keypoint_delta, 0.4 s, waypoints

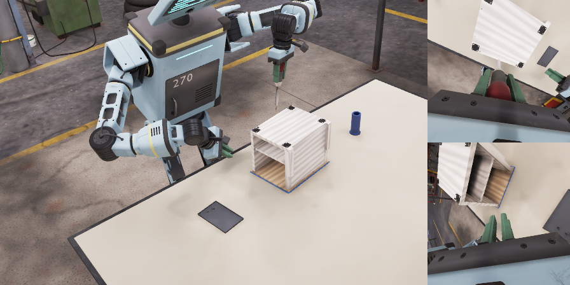R -47 1073 1457, 53 75 39, -10 51 -86, 12. L 163 895 1672, -11 99 -6, -60 -12 -79, 36. Base. Camera 1272, -6 57 82, 100 10 0

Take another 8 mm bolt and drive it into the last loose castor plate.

R492523488489525470462521491 L521515533528509526518496509 B500500500
